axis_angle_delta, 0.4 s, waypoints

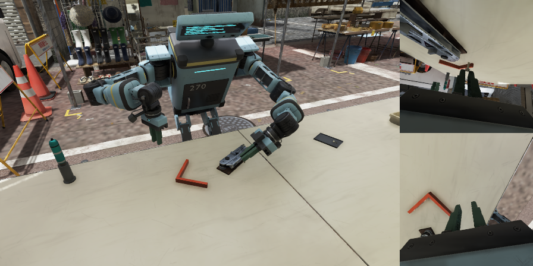R 446 -347 893, 0 -1 -100, -87 -49 1, 24. L 628 -31 848, -7 -79 -61, 99 -10 2, 8. Base. Camera 1265 -419 1413, -81 26 -52, 32 95 -3

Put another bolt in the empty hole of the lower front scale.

right position: 0.0 0.0 0.0
left position: -0.7 -0.8 -0.1; gripper: 0.0
base: 0.0 0.0 0.0
